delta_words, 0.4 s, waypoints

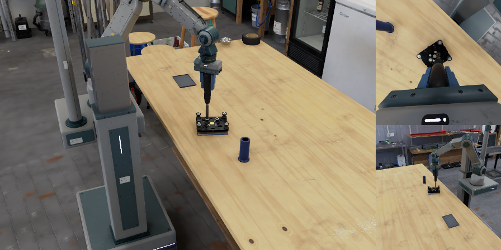R 76 785 1545, 0 100 0, -90 0 44, 35. Base. Camera 1006, -1 54 84, 100 1 0

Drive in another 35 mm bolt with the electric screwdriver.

R down 7 cw 1 close 10 B500500500
